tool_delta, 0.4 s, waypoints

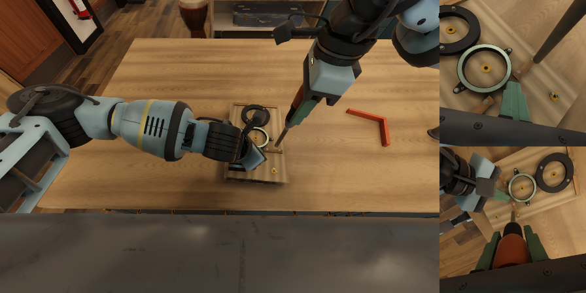R 169 250 239, -3 100 0, 27 1 96, 37. L 120 422 235, 56 76 33, 50 1 -87, 0. Base. Camera 470, 0 86 51, 100 0 0

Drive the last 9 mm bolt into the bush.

R524587500499499500464 L497499503501499499500 B500500500
